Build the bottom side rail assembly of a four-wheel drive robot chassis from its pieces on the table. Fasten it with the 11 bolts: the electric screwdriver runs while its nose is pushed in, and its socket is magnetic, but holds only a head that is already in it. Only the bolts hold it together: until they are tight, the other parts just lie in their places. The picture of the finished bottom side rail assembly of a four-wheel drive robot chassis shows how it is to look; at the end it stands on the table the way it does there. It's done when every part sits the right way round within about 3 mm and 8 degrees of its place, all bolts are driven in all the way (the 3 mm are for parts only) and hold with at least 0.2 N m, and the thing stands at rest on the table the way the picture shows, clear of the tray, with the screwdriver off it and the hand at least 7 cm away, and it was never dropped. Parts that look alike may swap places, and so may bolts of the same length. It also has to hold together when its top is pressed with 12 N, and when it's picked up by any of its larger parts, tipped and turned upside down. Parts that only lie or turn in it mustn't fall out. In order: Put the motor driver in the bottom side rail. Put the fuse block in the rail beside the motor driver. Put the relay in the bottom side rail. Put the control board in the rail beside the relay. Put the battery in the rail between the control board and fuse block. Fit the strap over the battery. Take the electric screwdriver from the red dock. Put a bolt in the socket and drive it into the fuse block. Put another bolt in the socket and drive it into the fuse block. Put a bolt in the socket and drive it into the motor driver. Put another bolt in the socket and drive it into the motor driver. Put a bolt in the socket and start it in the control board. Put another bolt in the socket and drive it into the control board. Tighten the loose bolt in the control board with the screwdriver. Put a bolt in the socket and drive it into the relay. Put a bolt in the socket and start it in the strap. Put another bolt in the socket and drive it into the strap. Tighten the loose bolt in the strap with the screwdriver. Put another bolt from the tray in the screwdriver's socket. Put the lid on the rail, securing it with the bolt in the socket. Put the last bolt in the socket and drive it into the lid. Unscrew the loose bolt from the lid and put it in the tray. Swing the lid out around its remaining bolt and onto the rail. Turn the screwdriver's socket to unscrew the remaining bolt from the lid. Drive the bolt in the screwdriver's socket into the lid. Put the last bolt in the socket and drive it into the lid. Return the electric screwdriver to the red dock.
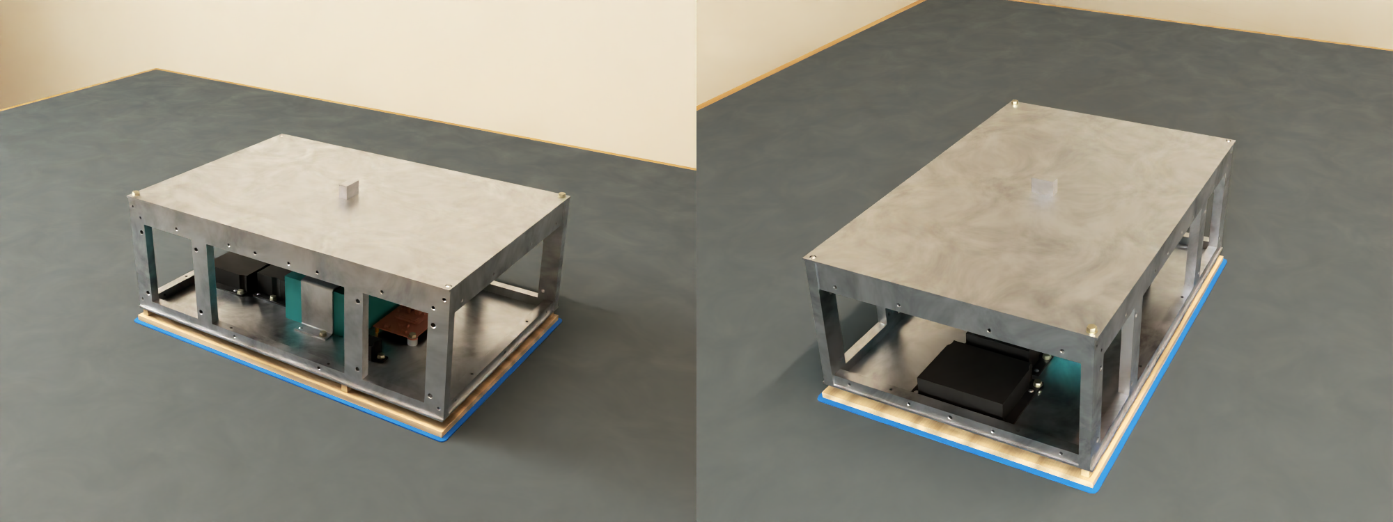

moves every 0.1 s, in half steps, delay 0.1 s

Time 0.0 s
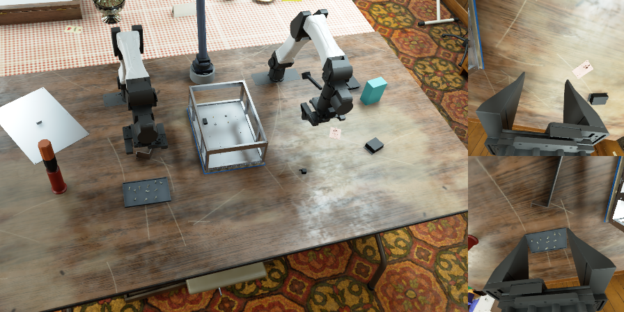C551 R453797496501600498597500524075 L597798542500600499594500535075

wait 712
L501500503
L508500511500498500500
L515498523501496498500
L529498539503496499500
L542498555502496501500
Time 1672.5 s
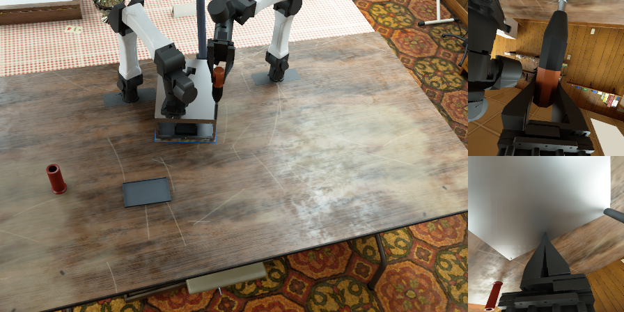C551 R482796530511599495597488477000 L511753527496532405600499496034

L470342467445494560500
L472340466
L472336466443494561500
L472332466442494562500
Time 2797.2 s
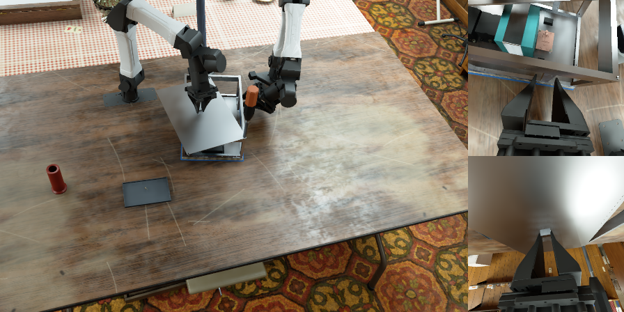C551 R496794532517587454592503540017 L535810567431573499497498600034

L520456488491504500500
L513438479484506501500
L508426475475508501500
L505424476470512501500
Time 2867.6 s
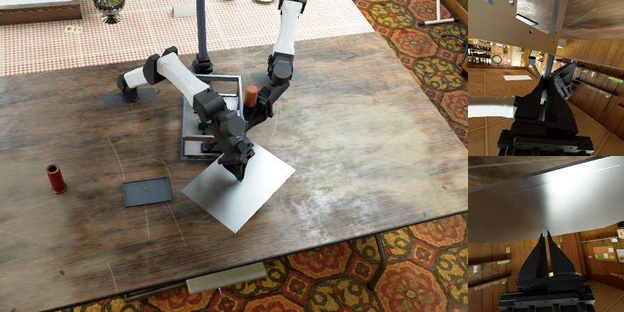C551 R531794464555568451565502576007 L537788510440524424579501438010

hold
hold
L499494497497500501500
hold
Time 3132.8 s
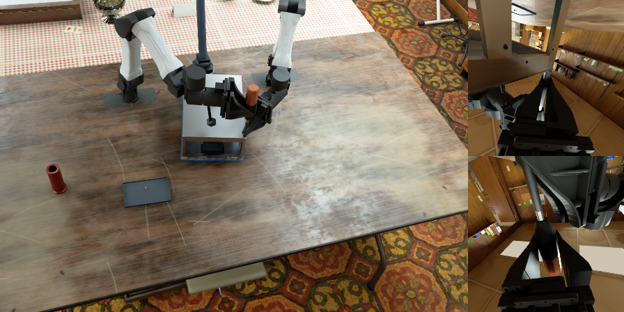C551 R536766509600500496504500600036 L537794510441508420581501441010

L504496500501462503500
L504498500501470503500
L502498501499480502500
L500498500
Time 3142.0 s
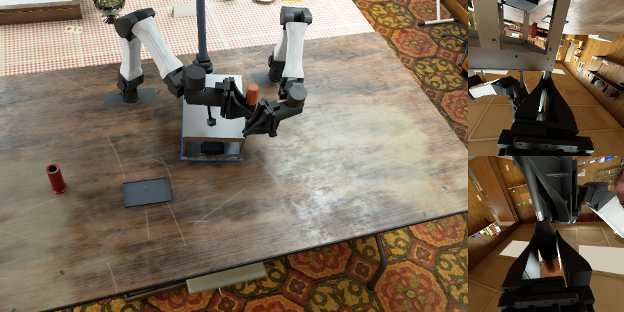C551 R537766509600500496504501600036 L536794509411508456545500410011

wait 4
L500502500502498501500
L500500500502490501500
L503500499502482501500
L505500498502472501500
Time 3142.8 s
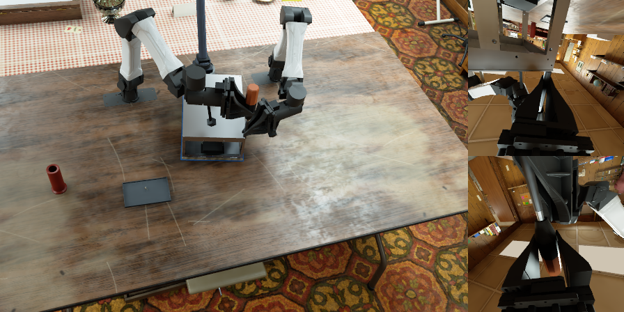C551 R537766509600500496504501600036 L536794509412507453547500412010

L505500498501464503500
L505500498503460504500
L505500498503458504500
L504500500503458504500
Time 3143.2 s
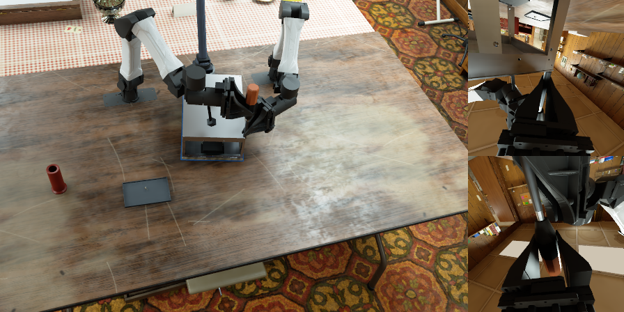C551 R537766509600500496504501600036 L537794509425507435565500424010

L506500501503458504500
L504500500504458502500
L502498501504460502500
L504498502503458504500
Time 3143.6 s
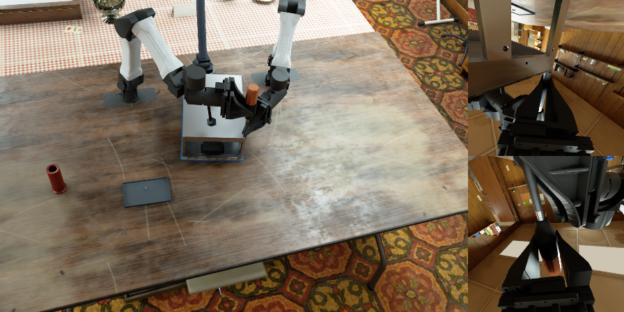C551 R537766509600500496504501600036 L537794509445508417583501445010

L503498504501462503500
L501498503501468503500
L499498502501478503500
L499498502
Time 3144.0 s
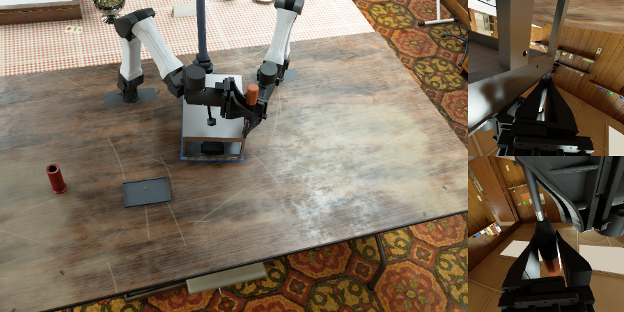C551 R536766509600500496504500600036 L537794510466508406594501466010

L498498504499496502500
hold
hold
hold
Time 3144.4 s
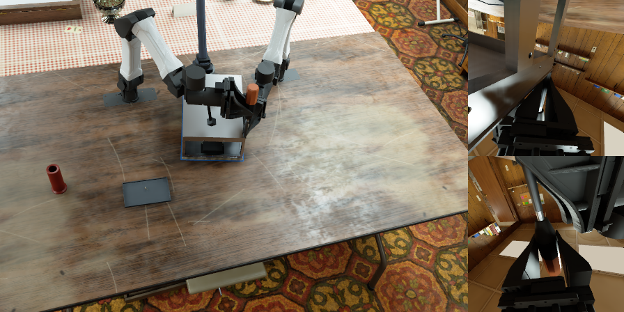C551 R537766509600500497503501600036 L537794510469508405595501469010

hold
hold
L500498500500500500515
L500498500500500500507
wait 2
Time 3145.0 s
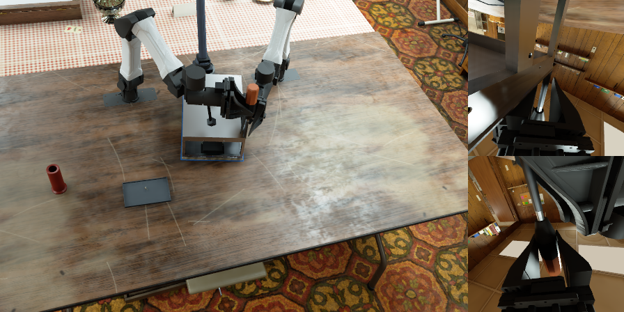C551 R537766509600500497503501600036 L537794510469508405595501469024

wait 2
L500498500499502502500
L500498500500508500500
L497498501500518500500
L498500499499528497500
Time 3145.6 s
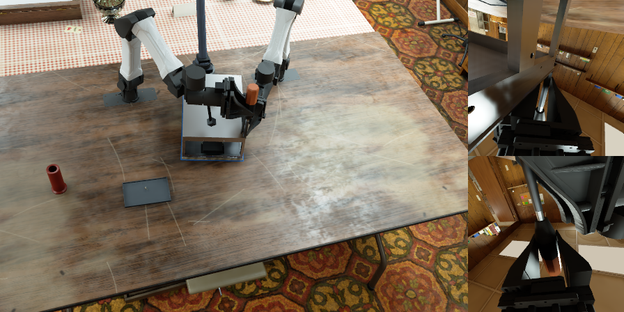C551 R537766509600500497503501600036 L536794510467508406594501467017

L499502497499534497500
L499506497499538497500
L498506499499540497500
L498504499499540497500
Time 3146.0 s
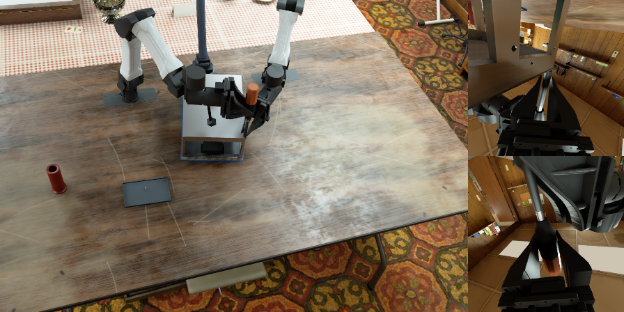C551 R537766509600500497503501600036 L537794510449507414586501449017

L498502499499540497500
L497504501501540498500
L497506501501540498500
L496506503502540496500
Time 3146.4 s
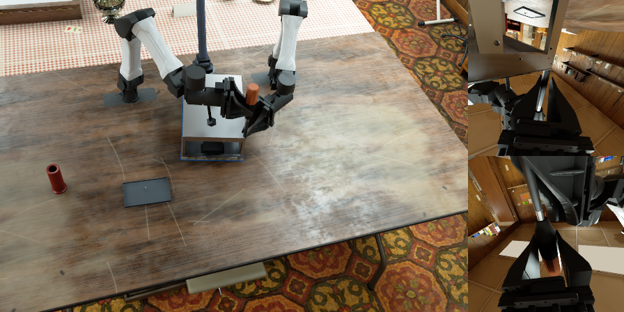C551 R537766509600500497503501600036 L537794509428507431570500428017

L497504501500538496500
L497504501499532497500
L497504501500524500500
L499502502
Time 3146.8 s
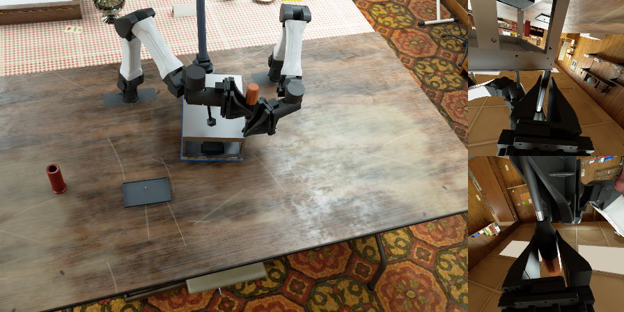C551 R537766509600500497503501600036 L537794509414508450550500413017

L500500500501506498500
L500502500
L500502500500500500483
hold
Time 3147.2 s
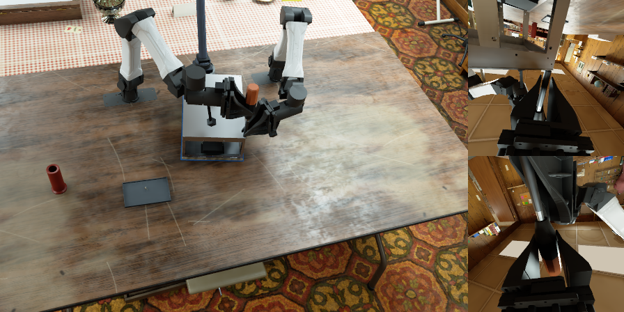C551 R537766509600500497503501600036 L536794509411508455545500411017

L500502500500500500500
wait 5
L501502498502498501500
L501502498502492501500
L504500497502484501500
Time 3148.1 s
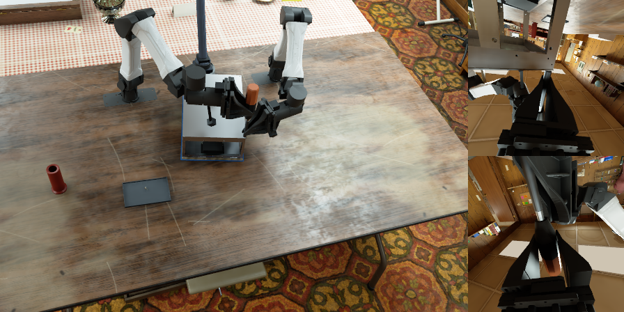C551 R537766509600500497503501600036 L536794509411508455545499411011

L505500498502472501500
L505500498503464504500
L508500497503458504500
L507500499503458504500
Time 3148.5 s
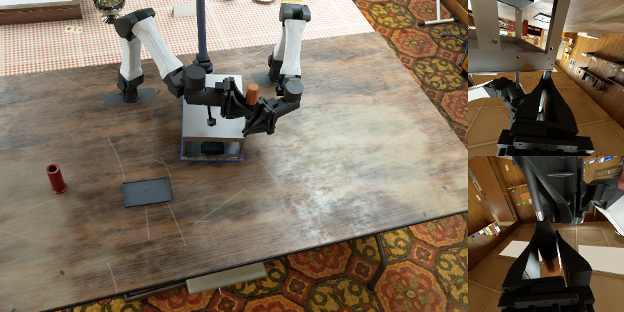C551 R537766509600500497503501600036 L536794509416507446554499416011

L506500501503458504500
L506500501503458504500
L504500502504458502500
L504500502504460502500
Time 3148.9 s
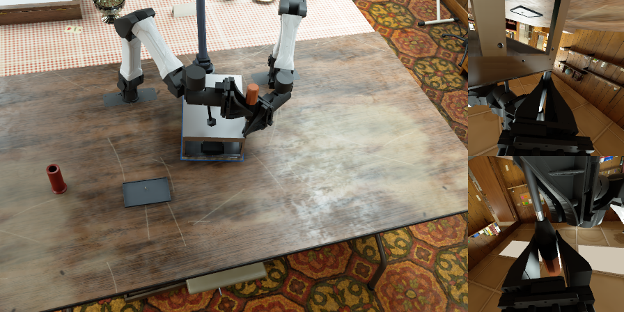C551 R537766509600500497503501600036 L536794509434507426575500433011

L504498502503460504500
L502498501501462503500
L501498503501466503500
L501500503501476503500
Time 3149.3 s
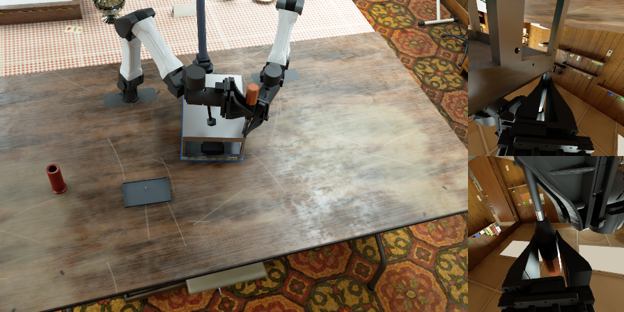C551 R537766509600500496504500600036 L536794510459508409591501458011

hold
hold
hold
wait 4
L500498500500498500514
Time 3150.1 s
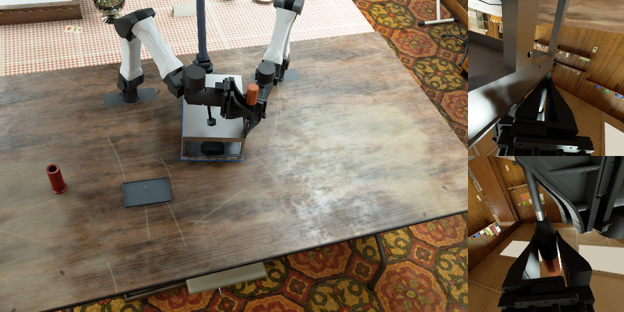C551 R537766509600500497503501600036 L536794510468508405595501468011

L499500502500498500507
hold
hold
hold
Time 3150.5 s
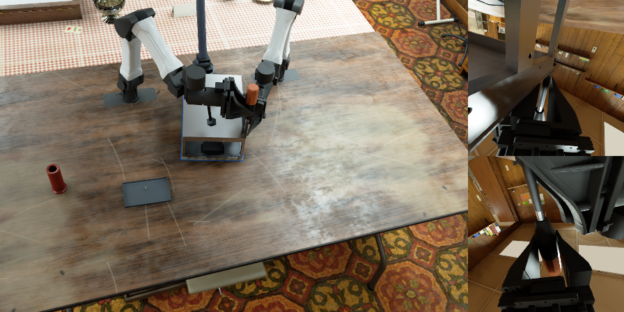C551 R537766509600500497503501600036 L536794510469508405595501469018

hold
L502498501499502502500
L501498498500508500500
L498498499500516500500
L499500497498526499500
L499502497499534497500
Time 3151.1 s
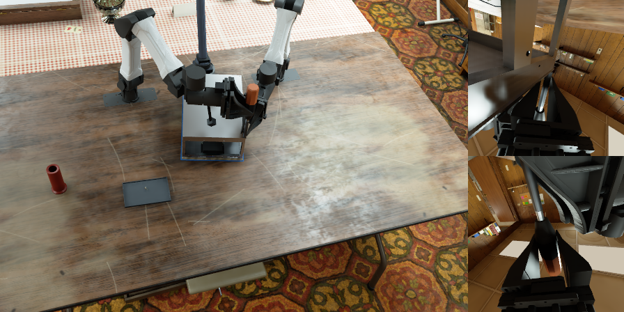C551 R537766509600500497503501600036 L536794510464508407593501464018

L498504499499540497500
L498504499499540497500
L498504499499540497500
L499504497499540497500
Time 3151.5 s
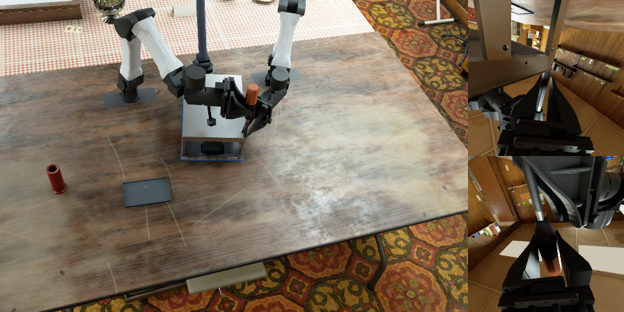C551 R537766509600500497503501600036 L537794509443507418582501443018

L498504499499540497500
L497506501502540496500
L496506500502540496500
L495504502501538498500
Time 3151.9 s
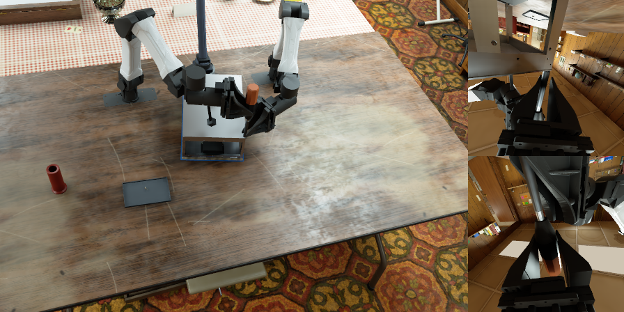C551 R537766509600500497503501600036 L537794509422508438562500422018

L497504501499532497500
L499504502501524498500
hold
L500502500500506500500
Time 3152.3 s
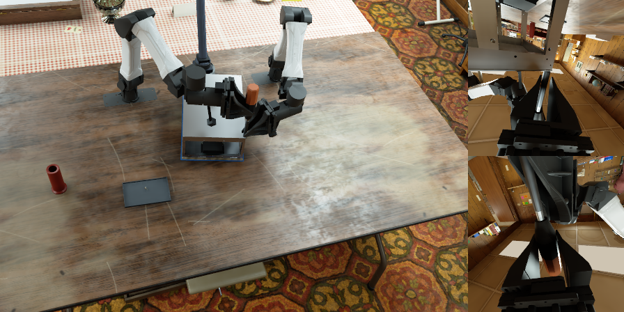C551 R537766509600500497503501600036 L537794508412508453547500412018

hold
L500500500500500500483
hold
L504500497
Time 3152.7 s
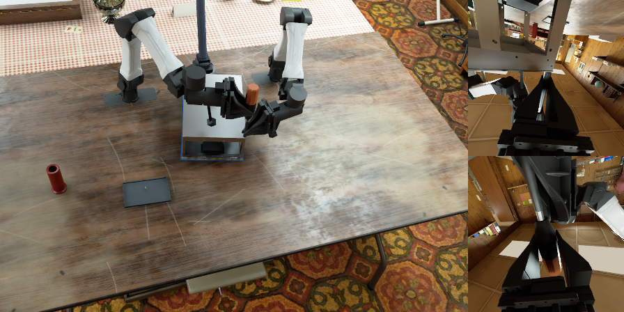C551 R537766509600500497503501600036 L536794509410508456544501410011

hold
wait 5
L503498499500490500500
L503498499502482501500
L504498497501472503500
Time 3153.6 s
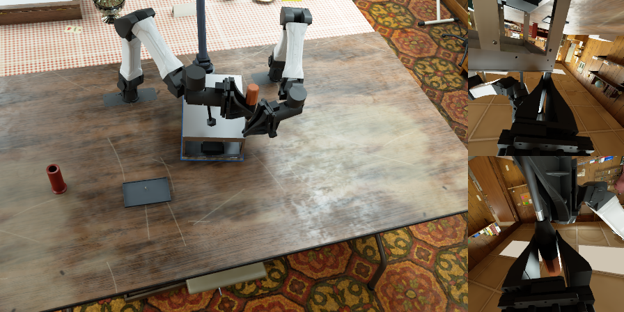C551 R537766509600500497503501600036 L536794509411508455545500411010

L504498497501464503500
L505498498501460503500
L505496498501458503500
L504498500501458503500
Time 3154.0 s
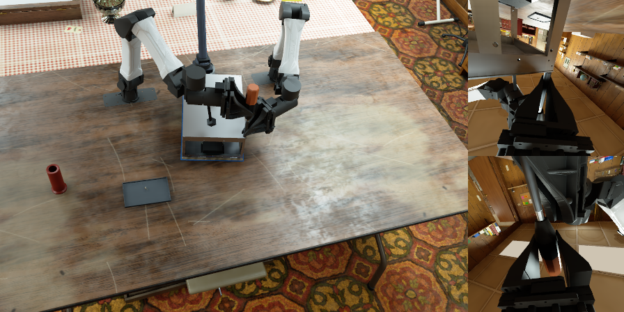C551 R537766509600500497503501600036 L536794509422508438562500422010

L506498501503458504500
L504498500503458504500
L502498501501460503500
L504496502501460503500
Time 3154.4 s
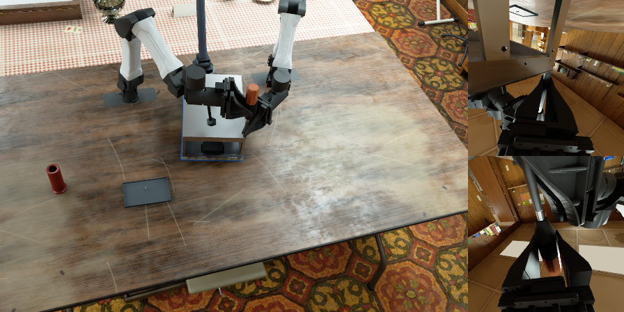C551 R537766509600500496504500600036 L536794509442508419581501441010

L504494502501460503500
L502494501501466503500
L502494501501476503500
L499496502499488502500
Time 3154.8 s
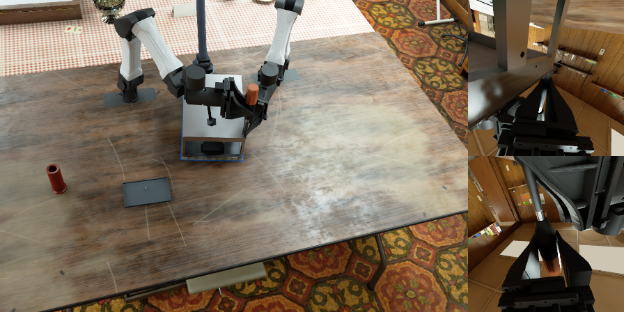C551 R536766509600500496504500600036 L536794510464508407593501464010

hold
L500496500
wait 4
L500496500499500502514
L500496500499500502507
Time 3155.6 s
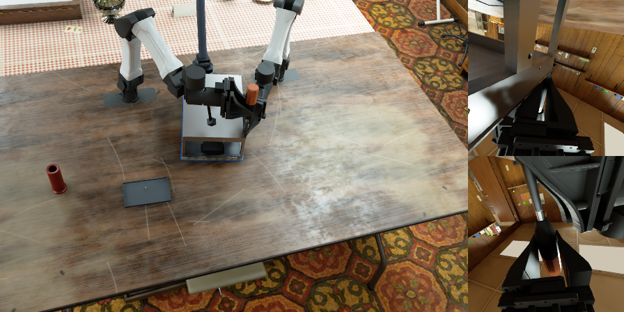C551 R536766509600500496504500600036 L536794510469508405595501469010

hold
hold
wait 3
L498496499497508501500
L498496499498516499500
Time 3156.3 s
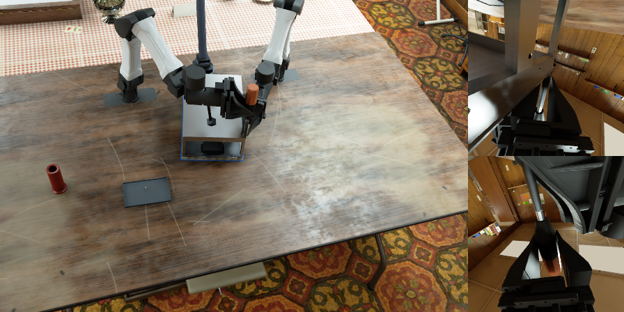C551 R536766509600500496504500600036 L536794510469508405595501469017

L498498499498526499500
L499502497499534497500
L498504499499540497500
L498502499499540497500
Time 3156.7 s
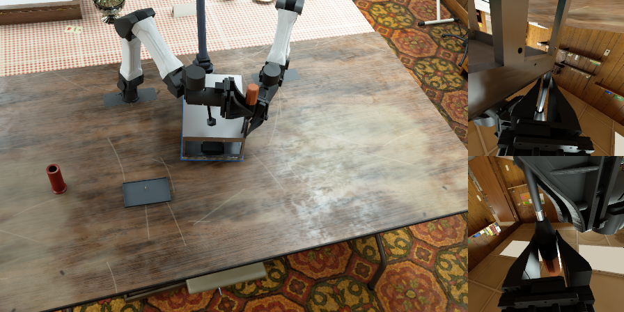C551 R536766509600500497503500600036 L536794510455508411589501455017

L498502499499540497500
L498504499499540497500
L497506501499540497500
L497508501502540496500
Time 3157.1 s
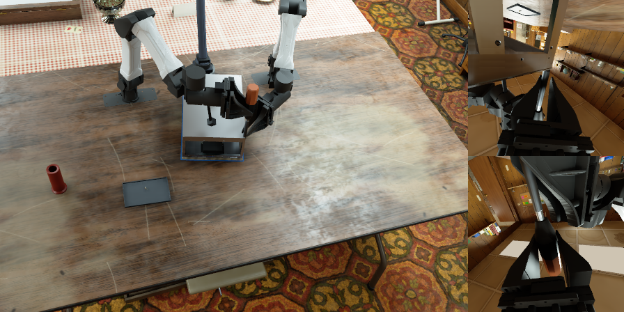C551 R536766509600500497503501600036 L537794509433507426574500433017

L497506501502540496500
L497506501501538498500
L499504502501532498500
L499504502501524498500
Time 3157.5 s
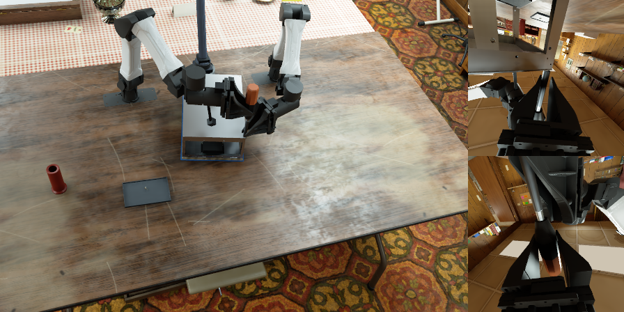C551 R536766509600500497503501600036 L537794509418508443557500418017

hold
L499502502500506500500
hold
L500502500500502500483
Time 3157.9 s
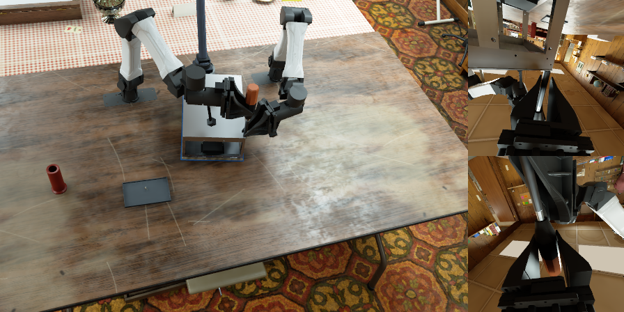C551 R536766509600500497503501600036 L537794509411508455545501411017

hold
hold
L503500499500498500500
hold
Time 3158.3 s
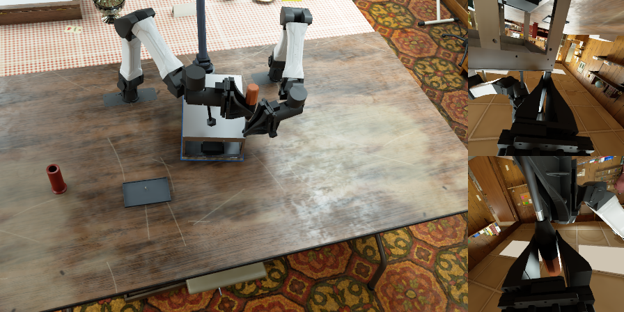C551 R536766509600500497503501600036 L536794509410507456544500410011

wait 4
L501500498502492501500
L502500496502482501500
L504500496502472501500
L506498496502464501500
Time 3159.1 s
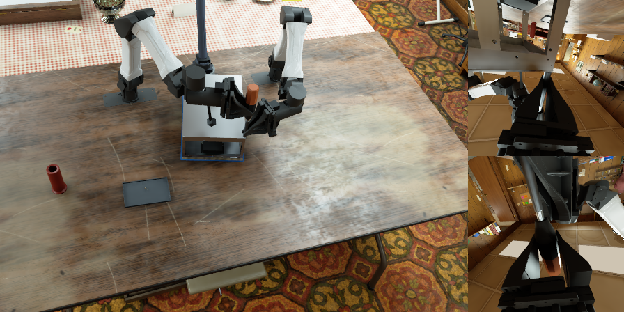C551 R536766509600500497503501600036 L536794509412507453548500412011

L506498496503460504500
L506498496503458504500
L508498497503456504500
L508498497501456503500
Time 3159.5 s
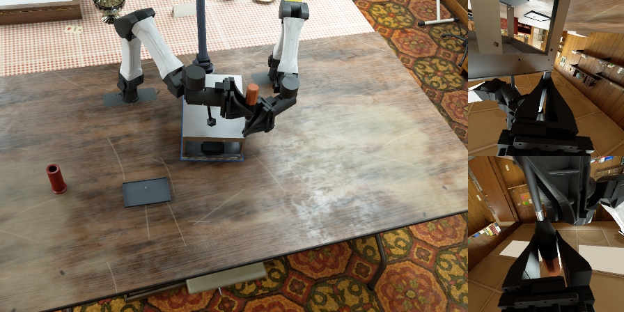C551 R536766509600500496504501600036 L537794509425508434566500425011

L507498499501456503500
L506498501501458503500
L504498500503458504500
L502496501503460504500
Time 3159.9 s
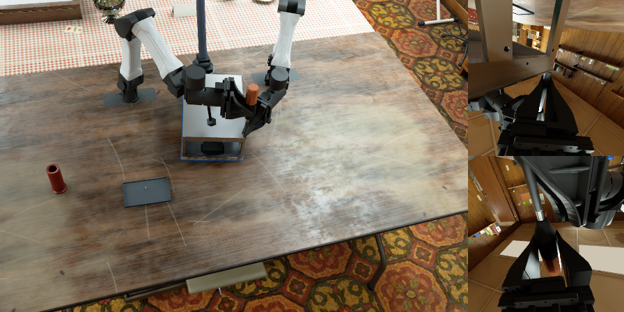C551 R536766509600500496504501600036 L537794510446508416584501446011

L502496501501466503500
L502496501501474503500
L502498501499486502500
hold
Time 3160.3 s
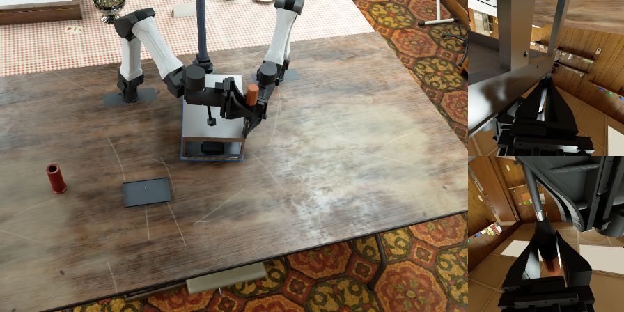C551 R536766509600500496504500600036 L536794510466509406594501466011

hold
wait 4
L500498500499498502514
L500498500499498502507
hold
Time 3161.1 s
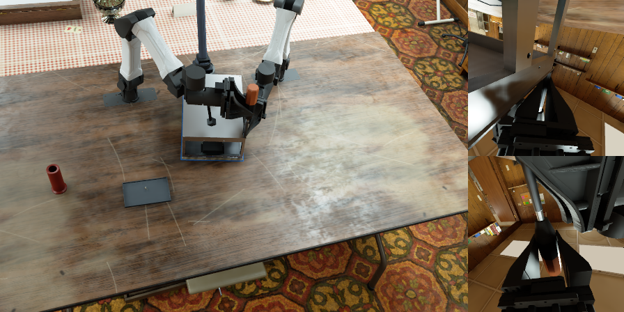C551 R536766509600500496504500600036 L536794510468508406595501468011

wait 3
L501498498500500500500
L501498498500506500500
L498498499500516500500
L497500501498526499500
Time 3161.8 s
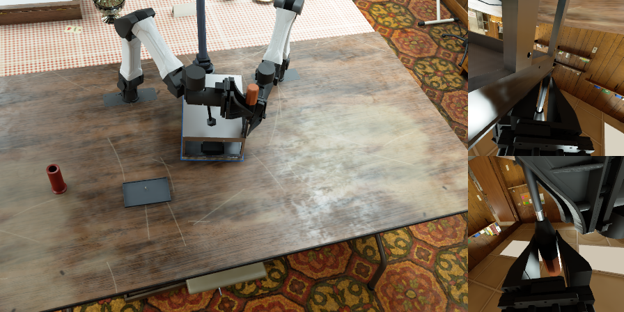C551 R536766509600500496504501600036 L536794510468508405595501468018

L497502501499534497500
L496504498499538497500
L496504498499540497500
L498506499499542497500
